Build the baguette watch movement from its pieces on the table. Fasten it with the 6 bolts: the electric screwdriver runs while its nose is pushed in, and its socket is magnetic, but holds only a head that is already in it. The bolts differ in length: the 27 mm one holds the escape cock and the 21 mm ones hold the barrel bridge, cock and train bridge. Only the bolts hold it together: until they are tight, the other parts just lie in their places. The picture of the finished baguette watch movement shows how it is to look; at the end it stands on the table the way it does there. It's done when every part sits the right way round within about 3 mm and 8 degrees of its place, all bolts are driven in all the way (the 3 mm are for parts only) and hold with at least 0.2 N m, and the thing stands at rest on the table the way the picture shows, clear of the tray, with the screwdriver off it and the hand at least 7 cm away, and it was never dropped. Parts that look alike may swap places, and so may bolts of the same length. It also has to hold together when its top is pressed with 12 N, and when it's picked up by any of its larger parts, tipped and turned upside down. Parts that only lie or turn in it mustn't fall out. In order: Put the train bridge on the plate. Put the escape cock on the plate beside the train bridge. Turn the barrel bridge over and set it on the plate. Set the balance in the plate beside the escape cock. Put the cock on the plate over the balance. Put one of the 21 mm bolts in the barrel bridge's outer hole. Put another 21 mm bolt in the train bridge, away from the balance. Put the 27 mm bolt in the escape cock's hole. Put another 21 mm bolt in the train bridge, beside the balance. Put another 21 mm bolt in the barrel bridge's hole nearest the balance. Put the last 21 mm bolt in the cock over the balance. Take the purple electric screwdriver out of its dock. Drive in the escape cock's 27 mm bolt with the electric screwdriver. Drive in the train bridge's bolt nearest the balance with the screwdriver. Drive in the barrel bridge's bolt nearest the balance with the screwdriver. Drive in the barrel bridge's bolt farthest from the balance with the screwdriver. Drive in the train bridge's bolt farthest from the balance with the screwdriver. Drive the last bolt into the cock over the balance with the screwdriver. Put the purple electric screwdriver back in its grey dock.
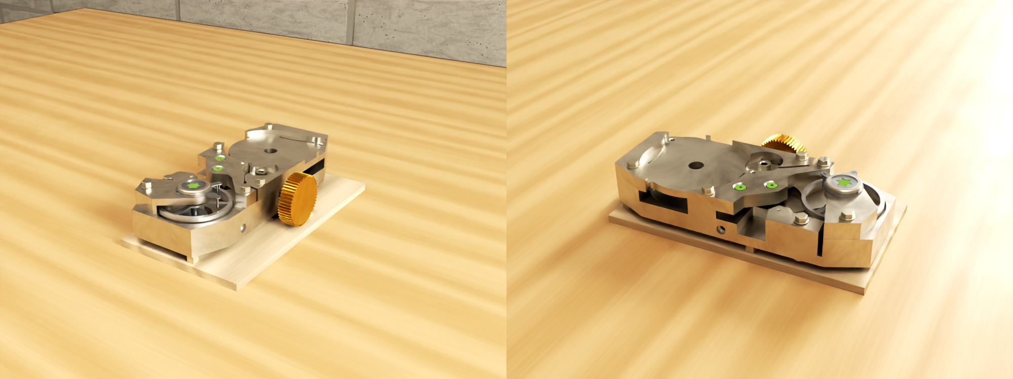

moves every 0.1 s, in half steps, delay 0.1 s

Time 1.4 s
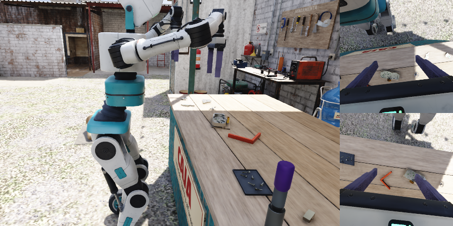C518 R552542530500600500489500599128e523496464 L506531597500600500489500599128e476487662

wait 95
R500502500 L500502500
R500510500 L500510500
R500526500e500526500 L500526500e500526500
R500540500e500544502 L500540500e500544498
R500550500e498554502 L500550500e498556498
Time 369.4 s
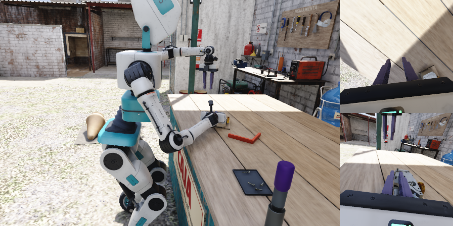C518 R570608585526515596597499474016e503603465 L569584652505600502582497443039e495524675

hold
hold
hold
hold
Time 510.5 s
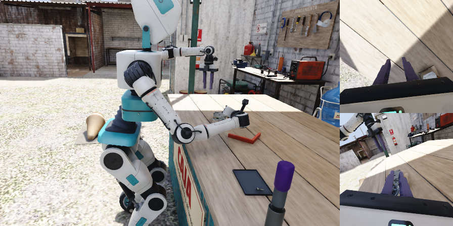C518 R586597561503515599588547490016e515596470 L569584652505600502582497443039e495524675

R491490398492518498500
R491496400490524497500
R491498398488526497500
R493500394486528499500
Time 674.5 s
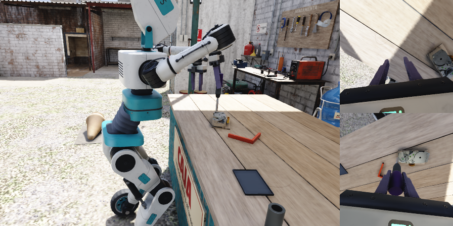C518 R568562553523597491537500593036e549498484 L549585639505600501573497431050e479521674

R501498480500504500500 L517500481500506500500 B500500465
R499498480500504500500 L515500481 B500500460
R499498480500506500500 L513500481500504500500 B500500454
R497498480500506500500 L513500481500506498500 B500500449
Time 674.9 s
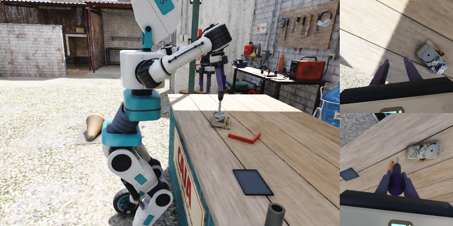C518 R568562537521597488550500586036e541498471 L561585624505600500562497421050e497521667

R497498480500504500500 L511500481500506498500 B500500445
R495496482500504500500 L509498482500504500500 B500500440
R495496484500504500500 L509498482500504500500 B500500436
R495498484500504500500 L507500482500504500500 B500500432
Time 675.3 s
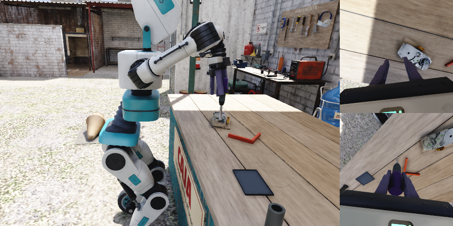C518 R564562513519597484567500574036e526499453 L575585600505600499544497410050e519521655

R493498486500504500500 L505500484500504500500 B500500429
R493498488 L503500486 B500500426
R494498490500502500500 L501500488500502498500 B500500423
R494498490500504500500e492494496 L501500488500504498500 B500500421
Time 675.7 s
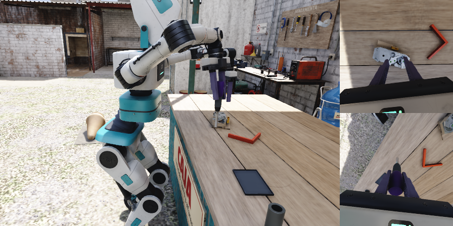C518 R553562487514597480583499556036e502499437 L584585568504600498521497402050e543521634

R494498492 L501500488 B500500419
R496498494 L502500492 B500500418
R496498494498502500500 L500500492 B500500416
R496498496 L498498494500502500500 B500500416
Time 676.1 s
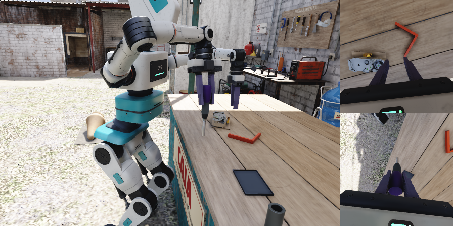C518 R533562462509597477595499532036e472499427 L586585533504600497495497400050e562520607

L498498496 B500500416
R498496500 B500500416
B500500416
R500498502 L500500502 B500500417
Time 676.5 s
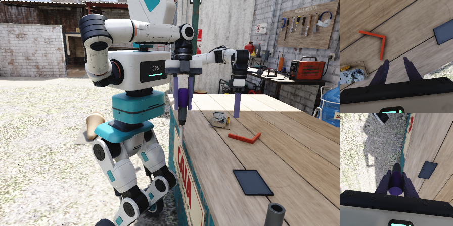C518 R508562443502597475600500506036e440499426 L577585498503600496469497405050e574520575

R502498502 L502500504 B500500419
R504498504 L504500506 B500500421
R506498504500498500500 L504500508498498500500 B500500424
R508498504 L504500508 B500500427
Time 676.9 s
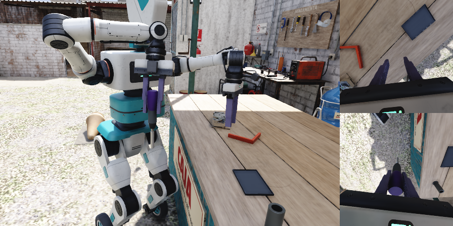C518 R482562433496597475598500481036e411499432 L562585469502600496446497416050e577520545

R510498501500498500500 L506500508500498500500 B500500429
R510498501500498500500 L508500508500496500500 B500500432
R510498501500498500500 L508500510 B500500437
R514496501500496500500 L511498511500498500500 B500500441
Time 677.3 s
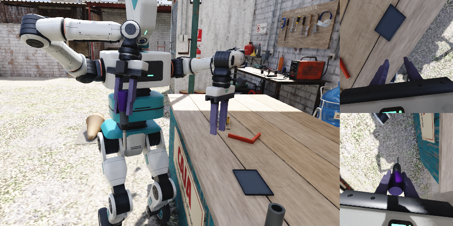C518 R458562429491597477592500462036e389499444 L544585448501600495431497428050e575521519

R516496501500496500500 L513500513500496500500 B500500445
R516498501500496500500 L515500511 B500500450
R516498501500496500500 L517500511500496500500 B500500455
R518498499500496500500 L517500513500496500500 B500500460
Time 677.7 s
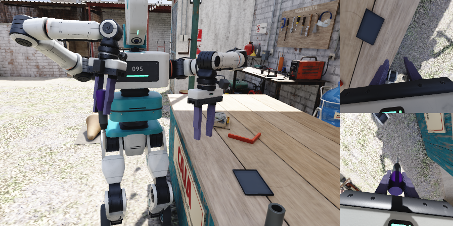C518 R441562429488597479586500449036e375498455 L529585436500600495421497439050e571521501

R518498499500496500500 L517500513500494500500 B500500465
R520498499500494500500 L519500513 B500500471
R522498497500494500500 L521500513500496500500 B500500477
R522498497500496500500 L523500513500494500500 B500500483
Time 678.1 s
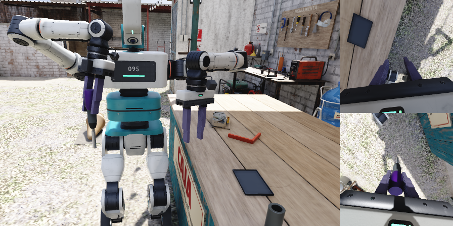C518 R432562430486597480582500443036e369498463 L520585430500600495416497445050e569521491

R522498497500496500500 L521500513500494500500 B500500489
R520498497500494500500 L521500513500494500500 B500500495
R520498497500494500500 L521500511 B505500499
R518498499 L518500509500496500500 B517500500
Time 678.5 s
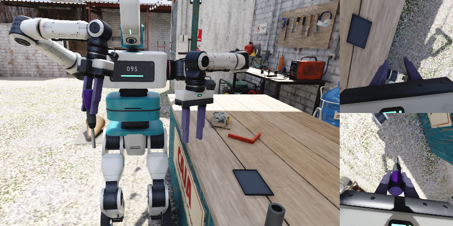C518 R433562430486597480582500443036e370498464 L521585431500600495417497445050e570522490

R512500495500498500500 L512502505 B532500500
R506502494 L506504500500498500500 B545500500
L502502498 B553500500
B557500501
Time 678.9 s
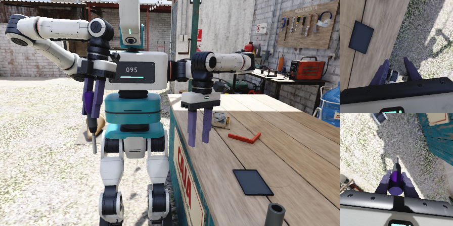C518 R437562418487597479583500445036e373498451 L525585420500600494418497443050e574522481

B557500501
B552500500
B543500500
B530500500
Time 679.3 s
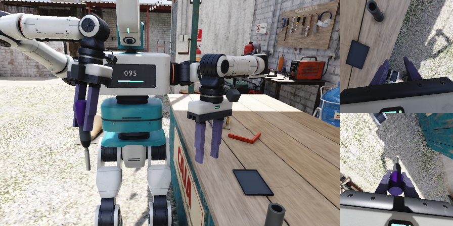C518 R440562393487597480583500445036e376498426 L528585395500600494418497443050e577522456

B515500500
hold
B499500500
B501500500
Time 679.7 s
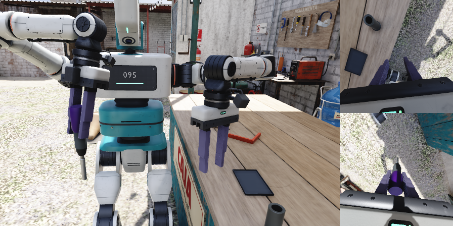C518 R441562384487597480583500445036e377498418 L529585387500600495418497443050e578522448

B503500500
B504500500
B505500500
B507500500
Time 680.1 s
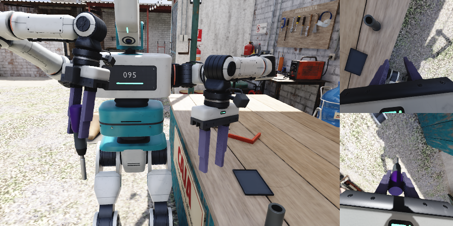C518 R441562384487597480583500445036e377498417 L529585386500600494418497443050e578522447

B507500500
B507500500
B508500500
B509500501
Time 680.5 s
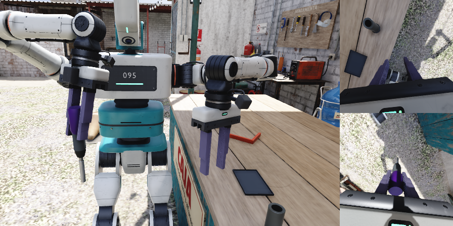C518 R441562381487597480583500445036e378498414 L529585384500600494418497443050e578522444

B509500501
B510500500
B510500499
B510500500
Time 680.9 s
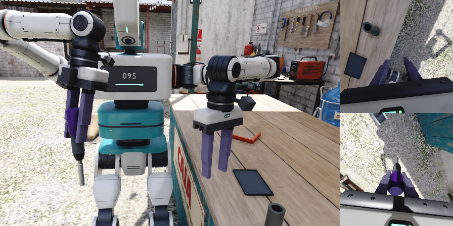C518 R442562377487597479583500445036e378498410 L530585380500600494418497443050e579522440

B510500500
B511500500
B511500500
B511500500
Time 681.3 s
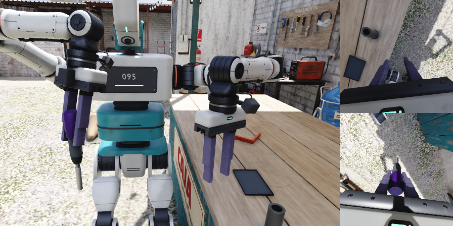C518 R442562372487597479583500445036e379498406 L530585375500600494418497443050e579522436

B510500500
B510501500
R502498500 B510501500
B510501500
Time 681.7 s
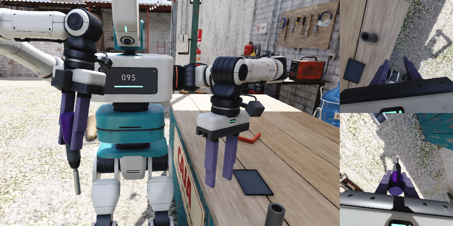C518 R443562368487597480583500445036e379498401 L531585371500600494418497443050e580522432

B510501499
B509501499
B508501499
B508501500
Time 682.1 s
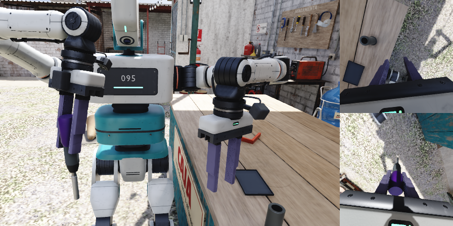C518 R444562364487597479583500445036e380498397 L531585367500600494418497442050e580522428

B498500500
hold
hold
R502496500 L502498502
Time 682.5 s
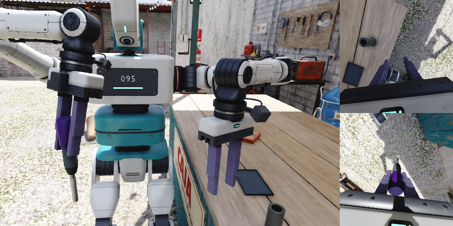C518 R443562363487597480583500445036e380498397 L531585366500600494418497443050e580522426

R504502496
L502500502
hold
R498498500
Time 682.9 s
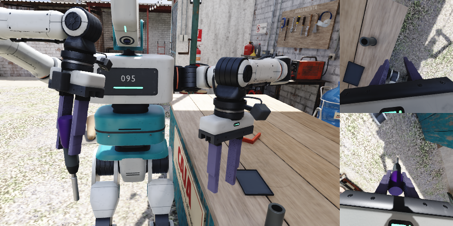C518 R444562363487597480583500445036e380498397 L532585366500600494418497443050e580522427

L498500498
R498496502
R500498500 L500500502
L502500502
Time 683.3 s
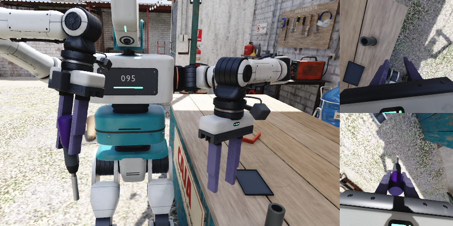C518 R444562364487597479583500445036e380498397 L532585366500600494418497443050e580522427

hold
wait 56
B499500500
B500500500
hold
